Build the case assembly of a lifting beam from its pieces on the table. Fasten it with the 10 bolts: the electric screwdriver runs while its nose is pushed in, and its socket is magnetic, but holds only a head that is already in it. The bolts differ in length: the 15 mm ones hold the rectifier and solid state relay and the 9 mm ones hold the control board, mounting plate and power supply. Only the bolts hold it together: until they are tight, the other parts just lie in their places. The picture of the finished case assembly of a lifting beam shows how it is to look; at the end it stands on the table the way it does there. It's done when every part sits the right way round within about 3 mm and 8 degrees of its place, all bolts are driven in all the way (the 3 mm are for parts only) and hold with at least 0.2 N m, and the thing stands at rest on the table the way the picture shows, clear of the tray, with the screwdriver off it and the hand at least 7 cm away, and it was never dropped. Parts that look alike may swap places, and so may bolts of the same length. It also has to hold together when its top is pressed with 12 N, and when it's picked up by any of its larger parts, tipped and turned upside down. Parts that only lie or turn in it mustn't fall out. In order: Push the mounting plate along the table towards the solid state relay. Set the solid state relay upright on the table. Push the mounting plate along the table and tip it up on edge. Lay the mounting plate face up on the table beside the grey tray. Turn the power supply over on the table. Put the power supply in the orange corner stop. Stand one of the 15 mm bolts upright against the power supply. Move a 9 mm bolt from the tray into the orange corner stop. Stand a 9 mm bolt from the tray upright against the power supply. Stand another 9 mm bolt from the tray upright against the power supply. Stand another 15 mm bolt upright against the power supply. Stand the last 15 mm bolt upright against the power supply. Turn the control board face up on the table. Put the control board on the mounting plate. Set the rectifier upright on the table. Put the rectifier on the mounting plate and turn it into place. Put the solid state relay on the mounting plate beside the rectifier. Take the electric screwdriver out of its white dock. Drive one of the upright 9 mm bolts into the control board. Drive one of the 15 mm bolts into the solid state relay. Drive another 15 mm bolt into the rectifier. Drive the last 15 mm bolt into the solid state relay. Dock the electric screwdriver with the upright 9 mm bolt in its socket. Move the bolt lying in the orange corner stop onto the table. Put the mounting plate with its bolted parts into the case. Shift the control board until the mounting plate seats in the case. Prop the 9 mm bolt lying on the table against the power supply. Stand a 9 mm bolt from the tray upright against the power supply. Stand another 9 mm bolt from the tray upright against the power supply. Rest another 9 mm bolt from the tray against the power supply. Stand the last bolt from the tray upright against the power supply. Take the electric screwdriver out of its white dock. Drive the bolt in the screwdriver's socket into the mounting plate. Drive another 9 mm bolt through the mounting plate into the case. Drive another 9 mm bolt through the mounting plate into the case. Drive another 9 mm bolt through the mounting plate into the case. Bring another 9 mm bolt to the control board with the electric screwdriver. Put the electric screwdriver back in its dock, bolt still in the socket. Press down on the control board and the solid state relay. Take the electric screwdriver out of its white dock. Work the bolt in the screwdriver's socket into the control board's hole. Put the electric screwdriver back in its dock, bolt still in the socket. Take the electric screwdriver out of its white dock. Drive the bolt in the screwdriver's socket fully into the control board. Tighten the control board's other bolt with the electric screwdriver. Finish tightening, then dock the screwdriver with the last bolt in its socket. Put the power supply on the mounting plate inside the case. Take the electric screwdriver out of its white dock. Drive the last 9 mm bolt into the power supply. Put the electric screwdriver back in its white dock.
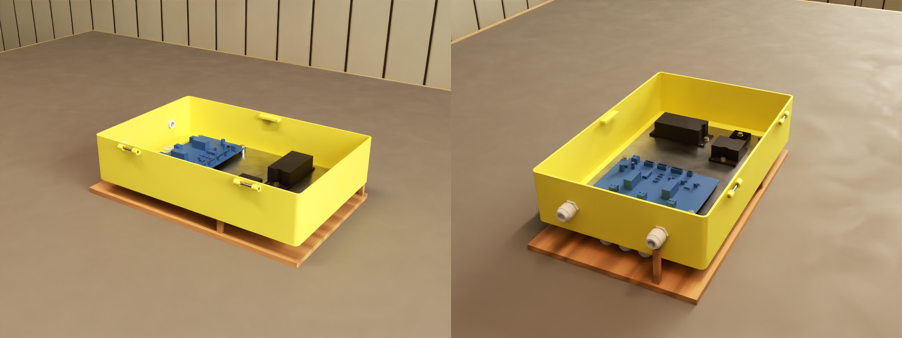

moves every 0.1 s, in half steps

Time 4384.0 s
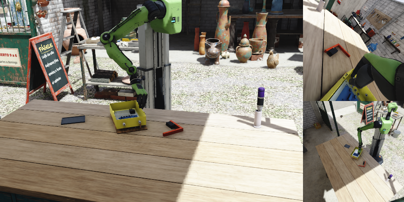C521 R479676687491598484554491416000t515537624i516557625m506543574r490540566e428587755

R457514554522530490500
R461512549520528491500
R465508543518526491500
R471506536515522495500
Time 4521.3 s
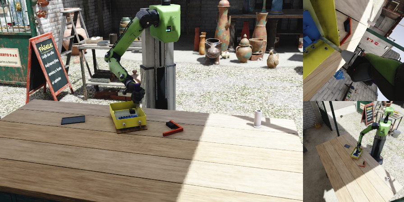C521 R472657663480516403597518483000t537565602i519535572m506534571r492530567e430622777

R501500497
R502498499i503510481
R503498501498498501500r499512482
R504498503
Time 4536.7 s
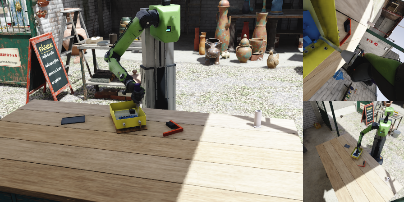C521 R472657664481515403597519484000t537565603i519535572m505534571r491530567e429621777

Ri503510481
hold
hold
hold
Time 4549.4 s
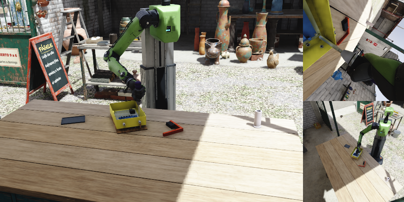C521 R474654663481514403597519484000t537565602i520535572m505534571r491530567e429621776

R512500497
R506498499502502499500i501510481e506506499
R499498503
Rm500508483
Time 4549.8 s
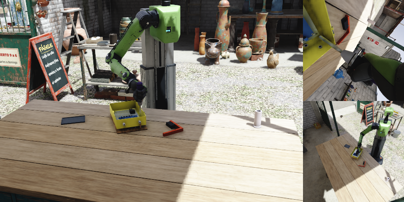C521 R475654662479514403596519482000t536565602i519535572m505534571r491530567e432623776

Ri502510481
Rt497507496
hold
hold
hold
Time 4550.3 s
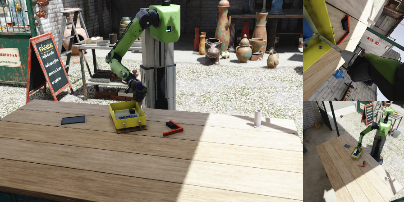C521 R475654662479514403596519482000t536565602i519535572m505534571r491530567e431623776

Rm501508483
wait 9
Ri503510481m500507483
hold
hold
hold
Ri502510481
Rt498507496
hold
Rr500512482
hold
hold
Rr499512482
hold
Rm499508483
hold
hold
hold
hold
hold
Rm500508483
Rt497507496r498512482
hold
hold
hold
hold
hold
hold
hold
Rr499512482
hold
Rm501508483
Rt497508495
hold
hold
hold
R501500502
R501504502m500508483
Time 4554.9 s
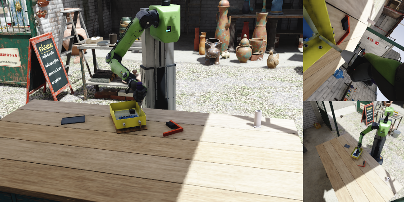C521 R476655662479514403596519482000t537565602i520535572m506534571r491530567e432624776

R501504502
R501502502
R501502502503502501500e505502502
R499506503
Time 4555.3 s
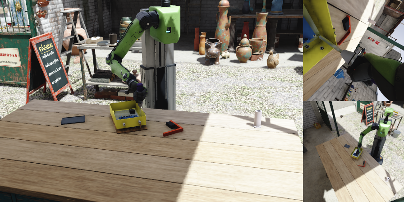C521 R476656662478514404596519481000t537565602i520535572m506534571r491530567e432625776

R499502503
R500508504502500499500
hold
Rt496507496
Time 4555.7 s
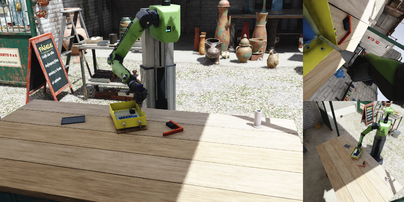C521 R476657662477514404596519480000t537565602i520535572m506534571r491530567e434626777

hold
hold
Rm499508483
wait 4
Rm500508483
Rt497507495
hold
hold
hold
R500498504
Rt498507496
hold
R499498503m501508483
hold
Rt497507496r500512482
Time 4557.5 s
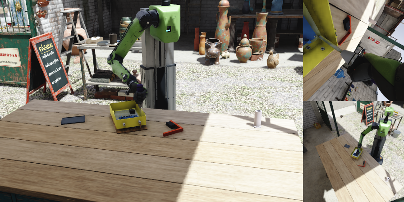C521 R476657662477514404596519480000t537565602i520535572m506534571r492530567e434626777

R500498504
hold
hold
Rm500508483
Rr499512482
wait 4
Rr498512482
hold
hold
R499498503
R499500503m499508483
hold
R499500503
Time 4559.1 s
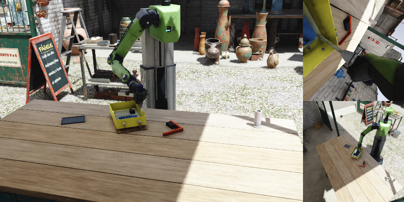C521 R475658662477514404596519480000t537565602i520535572m505534571r491530567e434626777

R498500501
R499502498502502499500m500508483
R499504498
R499506498
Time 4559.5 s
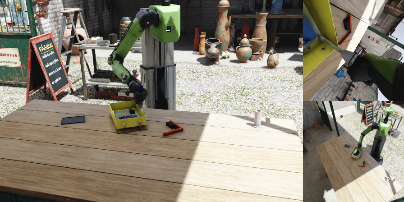C521 R475658661477514404596519479000t537565602i520535572m505534571r491530567e435626777

R497508499
R499508498r499512483
R499508498
hold
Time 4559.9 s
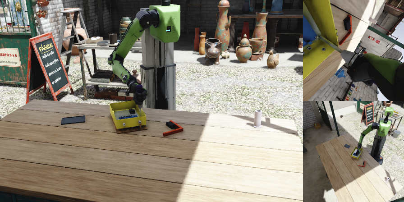C521 R475658661476515404596519479000t537565602i520535572m505534571r491530567e435626777

R499506498501500502500m501508483
R500506496
R500508491
R498510492
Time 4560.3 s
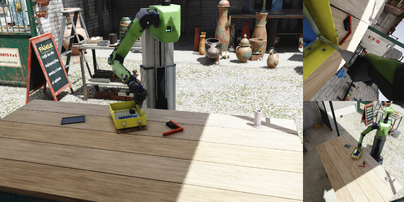C521 R475658662476515404596519479000t537565602i520535572m506534571r491530567e435626777

hold
R500510496r500512482
R500508496
hold
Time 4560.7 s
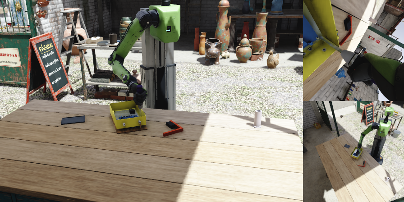C521 R475659662476515404596519479000t537565602i520535572m506534571r491530567e435626777

R499508494501502502500r499512482
Rm500508483
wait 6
Rt498508496
hold
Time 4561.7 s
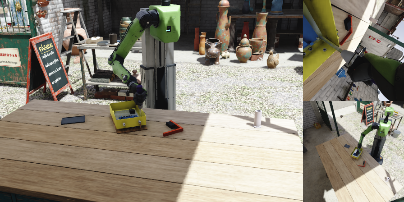C521 R475659662475516404596519478000t537565602i520535572m506534571r491530567e435627777

R500506496
R501502497498498501500
R503498501
R501496502
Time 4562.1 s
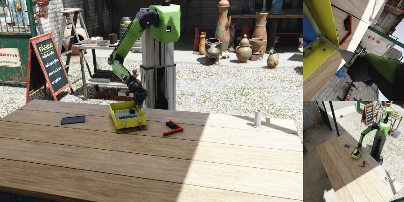C521 R475659662476515404596519479000t537565603i520535572m506534571r491530567e435626777

R501498502500498500500i501510481
R502498504t497508494m499508483r498512482
hold
Ri502510481
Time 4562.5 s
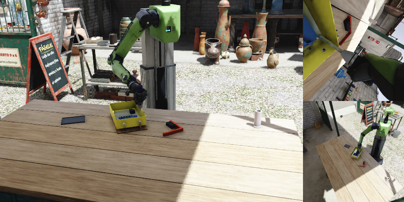C521 R475658662477515404596519480000t537566601i519535572m505534571r491530567e435626777

hold
Rr499512482
hold
Rt497507496m500508483
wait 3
Rm501508484
Rt497507496
hold
hold
R501498502
hold
R501496502r499512482
R500494504
R502492504500498500500m500508483
R502490504
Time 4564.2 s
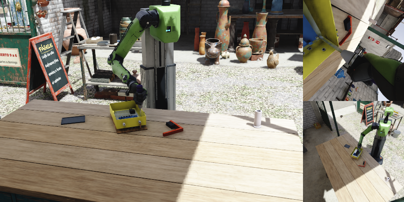C521 R475658662477514404596519480000t536566602i519535572m506534571r491530567e435626777

R500488504
R500486504
R499488503i503510481
R499486503502498499500
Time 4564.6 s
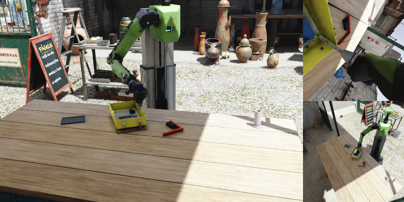C521 R476656662478514403596519481000t536565602i520535572m506534571r491530567e433625777

R500488504
R500490504
hold
hold
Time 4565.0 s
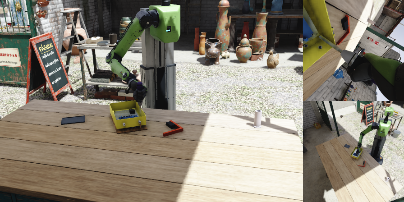C521 R476654662479514403596519482000t537565602i520535572m506534571r491530567e432624776

Ri502510481
hold
hold
hold
hold
Rm499508484
hold
hold
Rt498507496
hold
hold
Rm500508483
hold
hold
hold
hold
Rt497507496
hold
hold
hold
Rm501508484
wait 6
Rm500508483
hold
hold
hold
hold
hold
Rr500512482
hold
hold
Rm499508484r499512482
hold
hold
hold
Rt496507496
hold
hold
Rm500508483
hold
hold
Rt497507496r498512482
hold
hold
hold
hold
Rr499512482
hold
Rm501508484
hold
Rt498507495
hold
hold
hold
Rm500508483
hold
hold
R502492504
R502486504503498501500t497506497i502510482
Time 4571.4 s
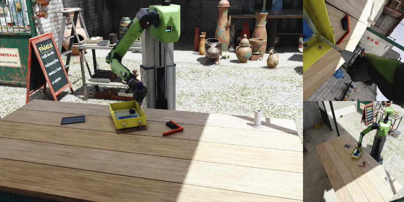C521 R476654662479514403596519482000t537566601i520535572m506534571r491530567e432624776

R500476504
R500468504502496499500
R501456502502494499500
R503446501502492499500
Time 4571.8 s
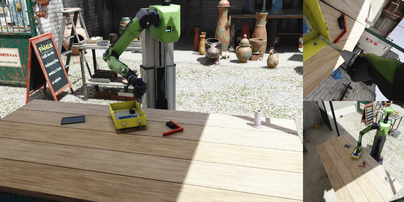C521 R476647662482514403597519485000t537565602i520535572m506534571r491530567e427619775

R504438500500488500500
R504438500502486499500
R505446502503486501500m499508484
R507458501503486501500
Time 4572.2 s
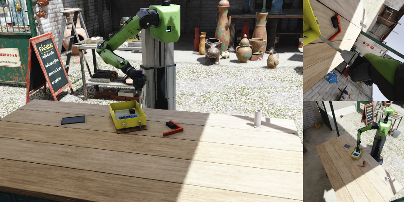C521 R477635662491515401598519494000t537565602i520535572m505534571r491530567e418606769

R505472502500488500500
hold
hold
hold
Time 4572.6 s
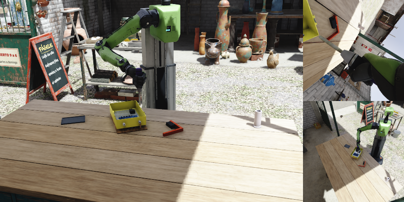C521 R478633662495514401598519498000t537565602i520535572m505534571r491530567e416602767

Rm500508483
hold
B500500496
R493500499503502501500 B500500485
R479506492505506502500 B500500468
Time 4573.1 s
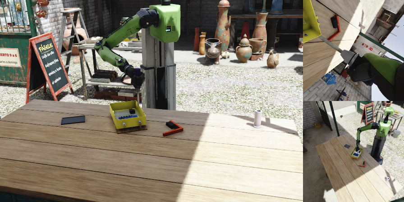C521 R473634662492515401598520495000t537565602i520535572m505534571r491530567e415602769

R461512488509510505500 B500500451
R452514487511512504500m501508484 B500500439
R455514493511510504500 B500500431
R463510497508508503500 B500500428
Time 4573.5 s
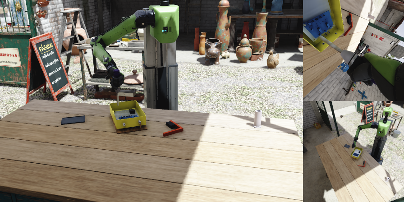C521 R436637672467520408593523472000t537565602i520535572m506534571r491530567e406598785

R478506501505506502500r500512482 B500500429
B500500436
R510494502500498500500 B500500447
R529488500497494499500 B500500462
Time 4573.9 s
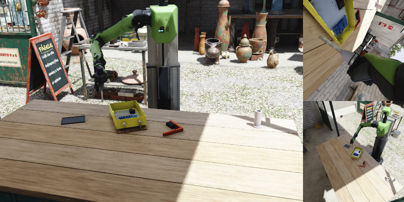C521 R411637689451520415587523456000t537565602i520535572m506534571r492530567e401597806

R543484497493492499500r499512482 B500500479
R552480498492490497500m500508484
R550480498492488497500
R538484500495492498500
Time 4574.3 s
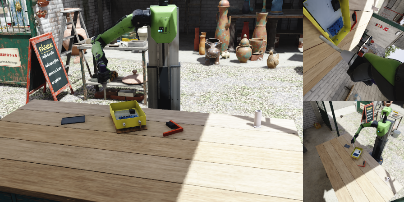C521 R418634690456516412589520459000t537565602i520535572m506534571r491530567e402601811

R519492502497496499500
R508496503
R504498503500498500500
Rt497507496r498512482
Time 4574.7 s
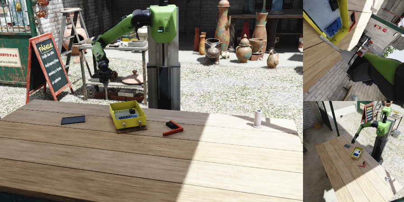C521 R420633690457514411590519460000t537565602i520535572m506534571r491530567e403602811

hold
Rm499508484
hold
R501498502
hold
Rr499512482
R498496496500502500500
R494494487496508502500m500508484
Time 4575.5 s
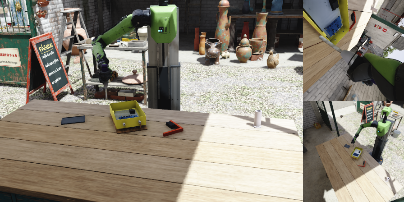C521 R419633690456513411589519459000t537565602i520535572m505534571r491530567e403602811

R493494481495514503500
R498498477495522503500
R510502475496528502500
R528508471500530500500
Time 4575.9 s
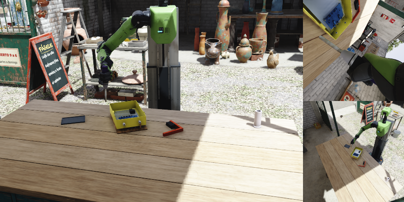C521 R419633685442509419581519444000t537565602i520535572m505534571r491530567e412616809

R547516464504526498500m501508484
R563526461506518495500
R568536466508510494500
R557546475
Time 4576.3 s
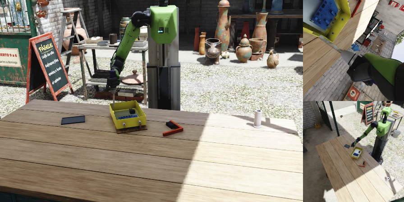C521 R431639677432512427573519435000t537565602i520535572m506534571r491530567e436636799

R541552487505498497500
R523552498
R511544504
R505536506501498497500
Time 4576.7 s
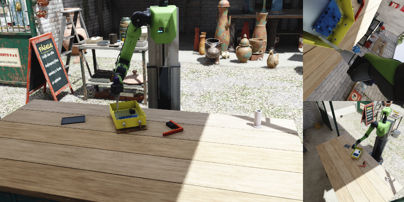C521 R434648675433514427574520436000t537565602i520535572m506534571r491530567e445640797

R505526506
R504520505m500508484
R504514505
Ri502510481
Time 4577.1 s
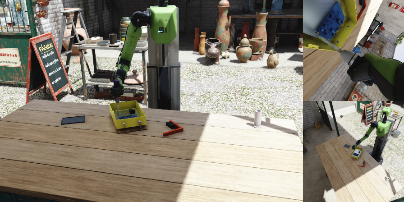C521 R434653675434514426575519436000t537565602i520535572m506534571r491530567e446640798

hold
hold
hold
R502500504502500499500r500512483
hold
hold
R504498503
hold
hold
Rr499512483
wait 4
Rr498512483
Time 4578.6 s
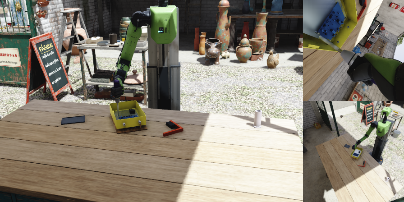C521 R434653675434514427575520436000t537565602i520535572m505534571r491530567e447640798

hold
hold
hold
Ri502510482
Rr499512483
hold
hold
hold
hold
hold
hold
Rm499508484
hold
hold
Rm500508484
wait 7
Rm501508484
hold
hold
hold
hold
hold
Rm500508484
Rr500512483
hold
hold
hold
Rr499512483
hold
Rt497506497
hold
hold
R509502505
R513504505501498497500
hold
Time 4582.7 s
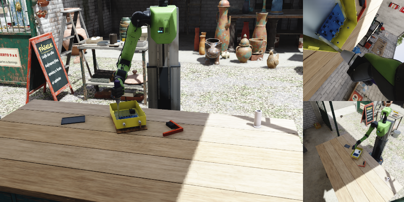C521 R435654675434514426575519437000t537565602i520535572m506534571r491530567e447641798

Rt497507496r498512483
R504502503
R504504503
R504506503
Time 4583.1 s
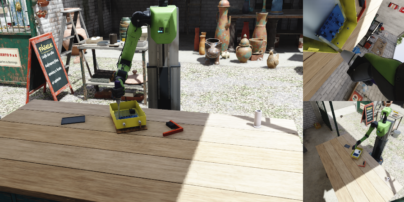C521 R436654675434514426575519437000t537565602i520535572m506534571r491530567e448641798

R504506503
hold
R502500504
hold
hold
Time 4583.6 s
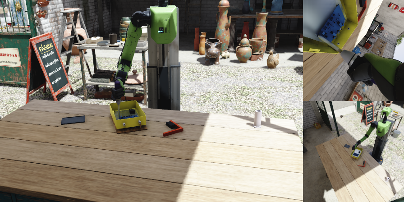C521 R435655675434514426575519437000t537565602i520535572m506534571r491530567e448641798

hold
Rt497507495
Rr499512484
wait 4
Rt497506497
R504502503
R504504503
R501504502
R498504501
